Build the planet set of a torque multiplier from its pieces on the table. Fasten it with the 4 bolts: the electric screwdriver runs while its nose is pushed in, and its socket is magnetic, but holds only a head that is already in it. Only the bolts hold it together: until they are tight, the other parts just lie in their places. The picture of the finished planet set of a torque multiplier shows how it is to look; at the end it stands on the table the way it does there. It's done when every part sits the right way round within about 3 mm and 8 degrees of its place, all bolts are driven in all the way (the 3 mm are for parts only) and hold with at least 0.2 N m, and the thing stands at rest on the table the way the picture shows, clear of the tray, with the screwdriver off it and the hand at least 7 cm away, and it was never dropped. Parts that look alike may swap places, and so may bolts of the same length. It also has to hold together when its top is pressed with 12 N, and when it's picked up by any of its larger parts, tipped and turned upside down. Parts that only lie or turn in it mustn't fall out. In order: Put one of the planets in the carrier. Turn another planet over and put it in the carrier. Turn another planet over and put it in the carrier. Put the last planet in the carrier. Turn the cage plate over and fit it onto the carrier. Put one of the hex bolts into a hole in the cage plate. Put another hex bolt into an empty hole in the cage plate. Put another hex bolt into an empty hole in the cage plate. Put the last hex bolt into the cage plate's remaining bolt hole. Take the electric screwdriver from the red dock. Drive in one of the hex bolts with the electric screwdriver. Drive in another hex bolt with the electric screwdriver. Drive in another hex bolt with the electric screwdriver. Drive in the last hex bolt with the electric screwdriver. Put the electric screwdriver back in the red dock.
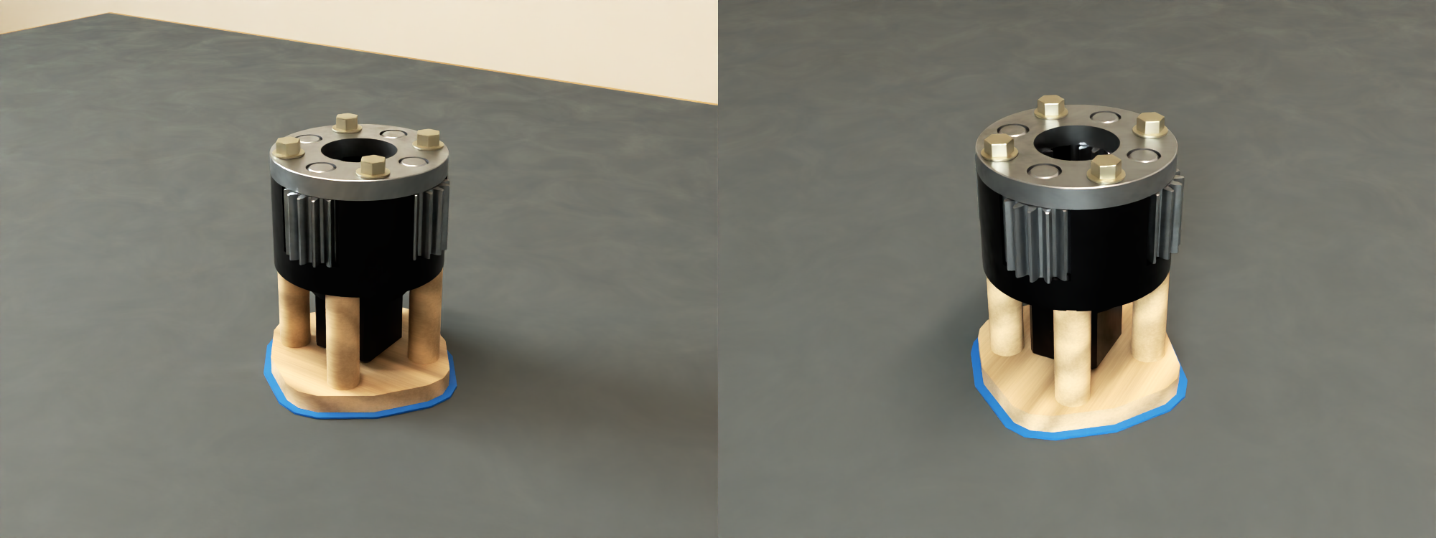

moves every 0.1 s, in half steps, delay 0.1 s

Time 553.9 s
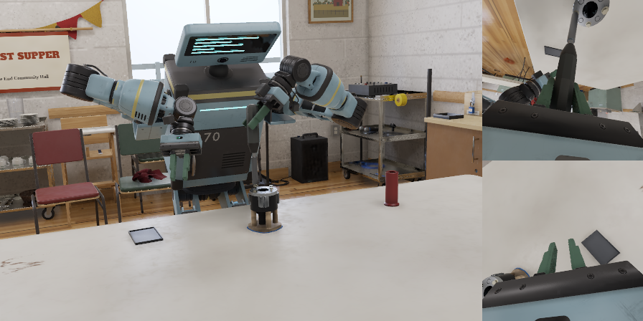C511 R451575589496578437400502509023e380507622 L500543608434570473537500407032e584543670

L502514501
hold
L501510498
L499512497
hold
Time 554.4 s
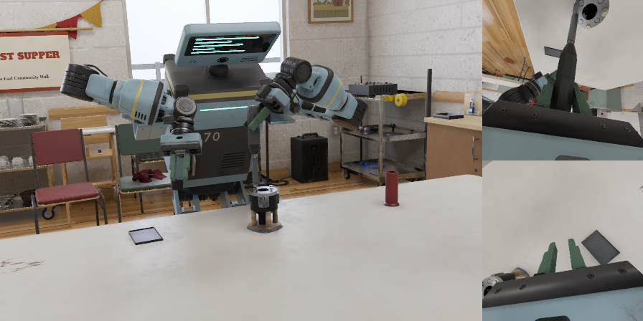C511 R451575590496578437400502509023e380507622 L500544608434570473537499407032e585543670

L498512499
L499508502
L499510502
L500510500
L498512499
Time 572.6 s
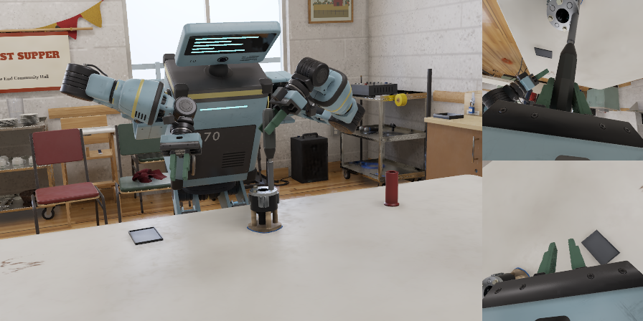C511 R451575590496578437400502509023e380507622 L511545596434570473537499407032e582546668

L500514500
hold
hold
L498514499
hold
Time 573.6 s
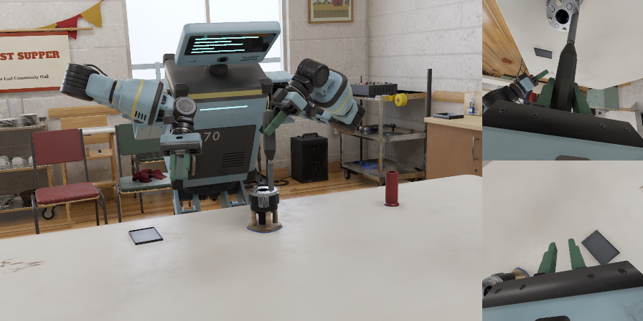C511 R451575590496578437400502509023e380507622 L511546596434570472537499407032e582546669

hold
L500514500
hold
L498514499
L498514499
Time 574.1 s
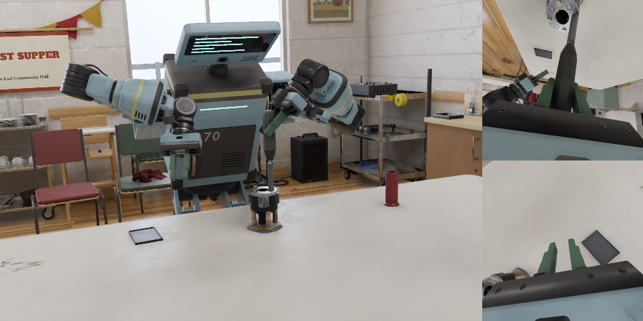C511 R451575590496578437400502509023e380507622 L511546596434570473537499407032e582547669

hold
L500514500
hold
L498514499
L498514499
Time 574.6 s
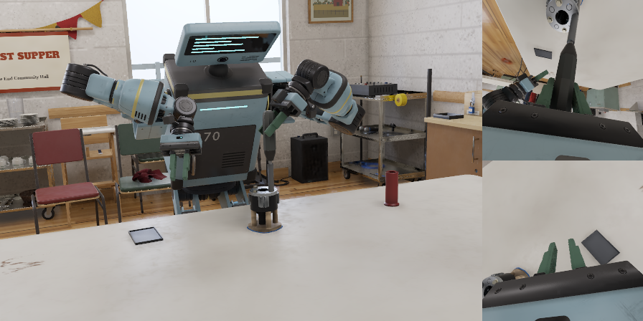C511 R451575590496578437400502509023e380507622 L511547596434570473537499407032e582547669

hold
L500516500
hold
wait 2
L498514499
hold
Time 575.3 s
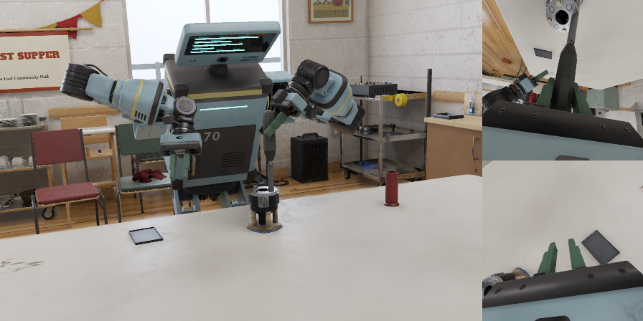C511 R451575590496578437400502509023e380507622 L511547596434570472537499407032e582547669

hold
hold
hold
hold
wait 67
L498504499
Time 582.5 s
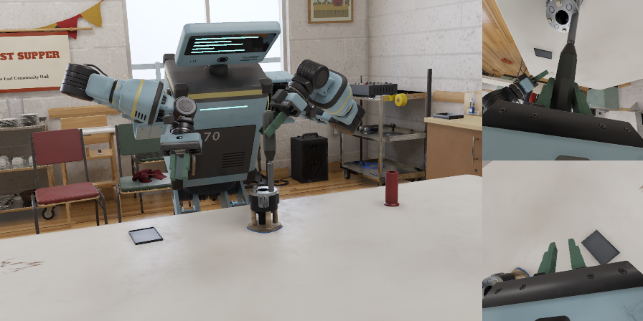C511 R451575590496578437400502509023e380507622 L511547596434570472537499407032e582547669

L498484499
L500464500
L503448503
L521448511500496500500
L545466522500492500500
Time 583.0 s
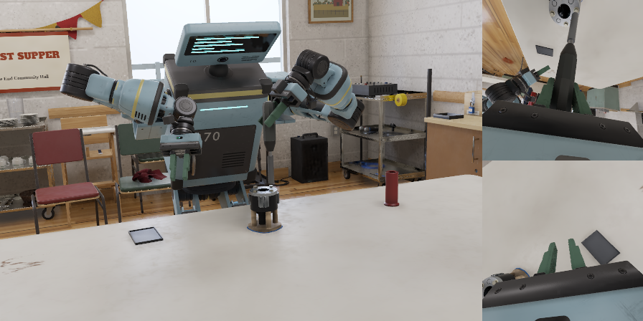C511 R451575589496578437400502509023e380507622 L513538597435571473538500408032e582541668

L572482531500490500500
L588494538500488500500
L595498543499486502500
L595500543499486502500
L597500543502486501500
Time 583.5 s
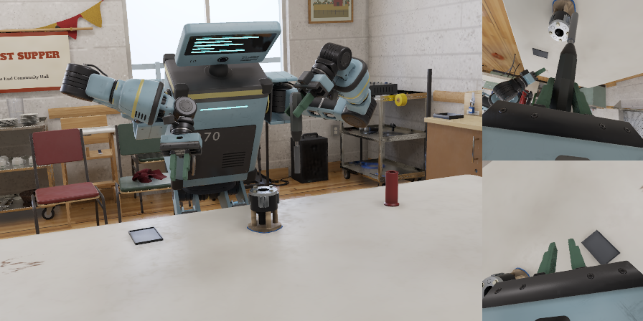C511 R451575589496578437400502509023e380507622 L536536607438570464549500413032e597543683

L599500546502486501500
L598502548500486500500
L595504549501486498500
L594502546501486498500
L595500545500484500500
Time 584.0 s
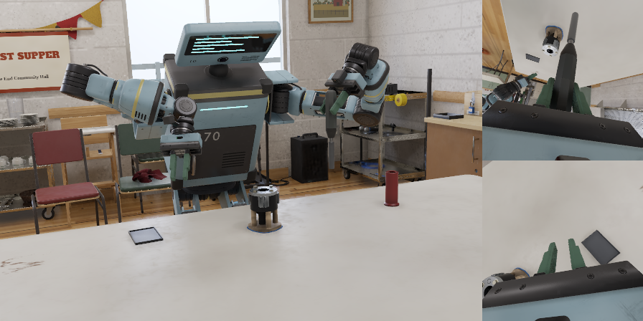C511 R451575589496578437400502509023e380507622 L563536620444570457561500421032e609544704

L595500545500484500500
L597500545500486500500
L599498546500486500500
L600498546500486500500
L596498547502486501500
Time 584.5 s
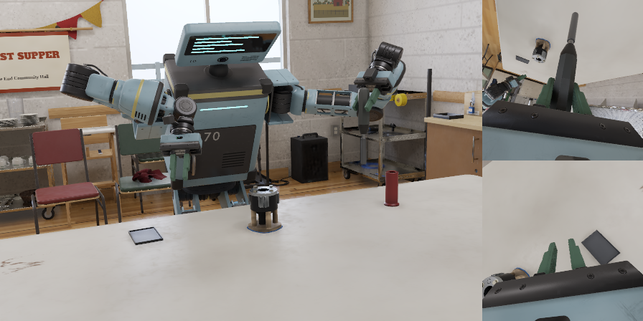C511 R451575589496578437400502509023e380507622 L587537632450570449571500429032e614543720

L594498546502486501500
L583504541500486500500
L568518531500490500500e502486551
L542528520500494500500
L518530508
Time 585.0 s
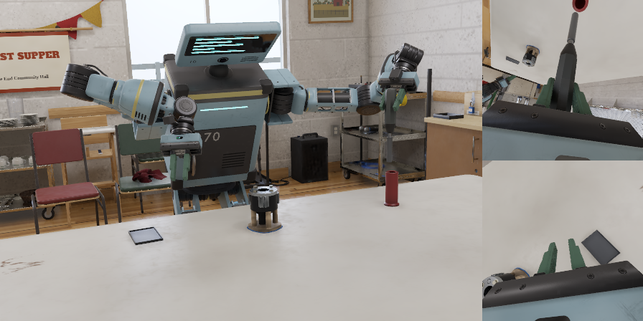C511 R451575590496578437400502509023e380507622 L610540643455570444578501438032e615539738

L504524501
hold
hold
hold
hold
hold
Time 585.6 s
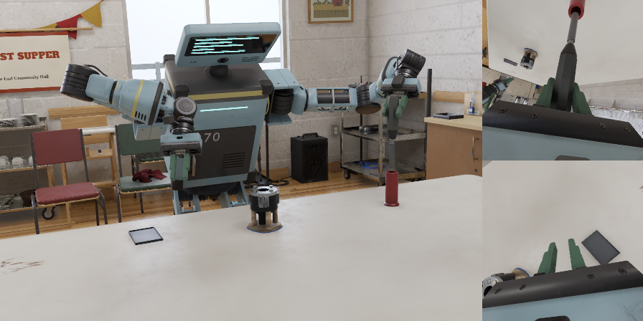C511 R451575589496578437400502509023e380507622 L611544643456570444579501438032e615539740

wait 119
L500500500
L499512502
L499524502
L500532500
L501540498
L500550500
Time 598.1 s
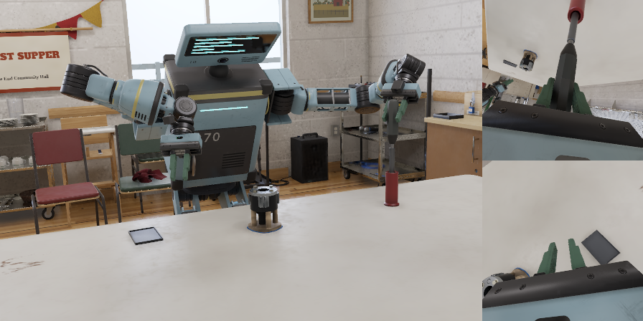C511 R451575589496578437400502509023e380507622 L611549643456570444579501438032e615540742

L499556502
L499560502
L502558501
L502546501
L500532500
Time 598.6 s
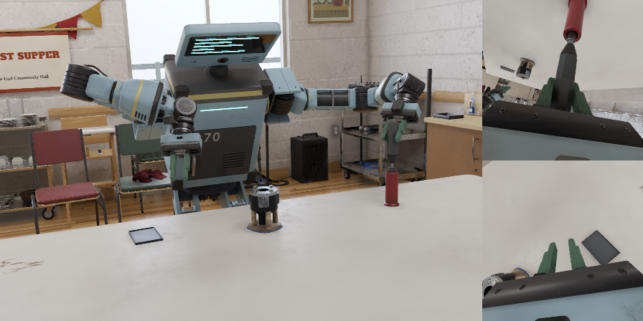C511 R451575589496578437400502509023e380507622 L611566642455570444578501438032e614540746

L497524501
L499520502
L499518502
L502512501
L502506501
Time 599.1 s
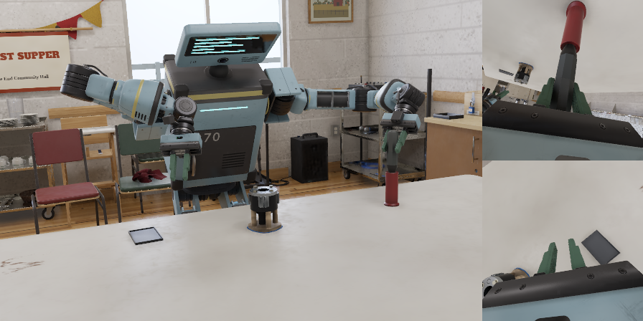C511 R451575589496578437400502509023e380507622 L611572642455570444578501438032e614541747

hold
hold
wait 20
L500502500501500498534
hold
L500502500
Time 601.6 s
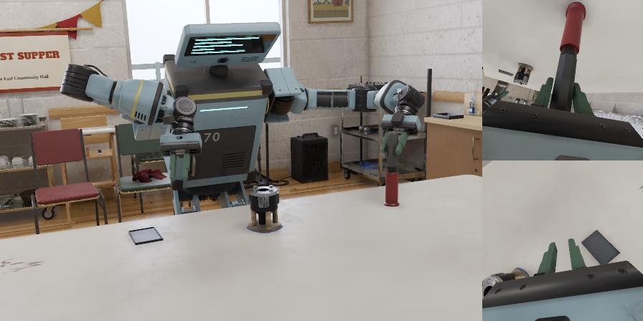C511 R451575590496578437400502509023e380507622 L611573643456570444579500438051e614541747

hold
hold
hold
L504500506
L514500515
L524500529
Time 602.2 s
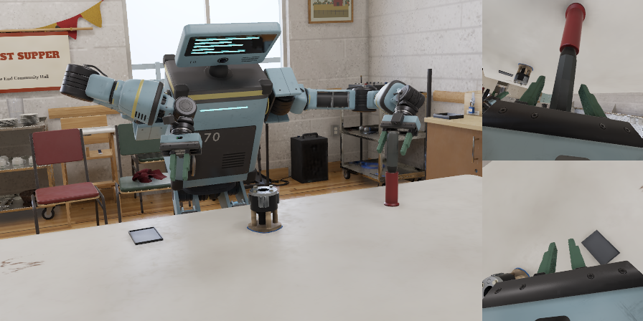C511 R451575589496578437400502509023e380507622 L611573643456570444578500438066e614540748

L532498542
L538498551
L538500551
L534502543
L527500532
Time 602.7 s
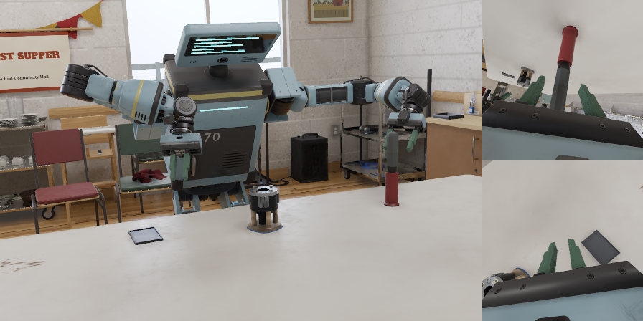C511 R451575590496578437400502509023e380507622 L621573656456570444579500438066e612531757

L514498520
L506500508
hold
hold
hold
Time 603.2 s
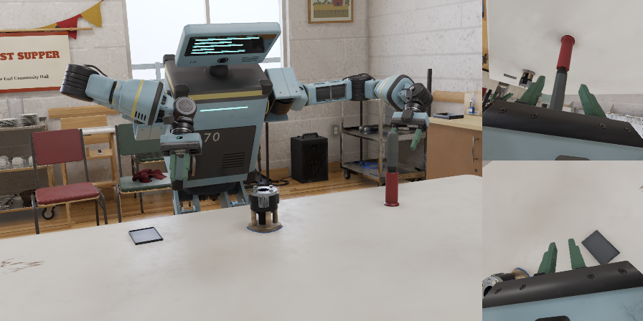C511 R451575589496578437400502509023e380507622 L624573659456570444578500438066e612529758

hold
hold
hold
hold
hold
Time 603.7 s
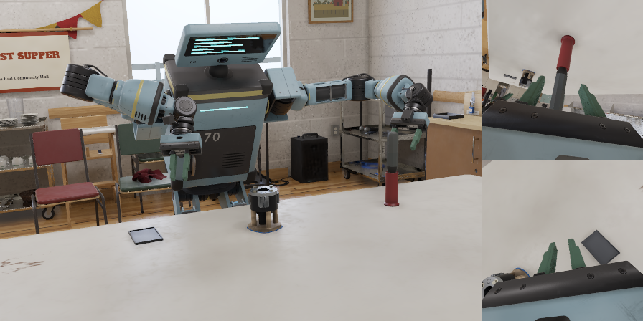C511 R451575589496578437400502509023e380507622 L624573659456570444578500438066e612529758

hold
hold
hold
hold
hold
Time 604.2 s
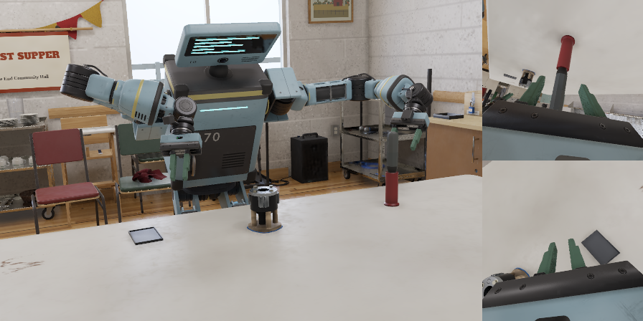C511 R451575589496578437400502509023e380507622 L624573659456570444578500438066e612529758

done
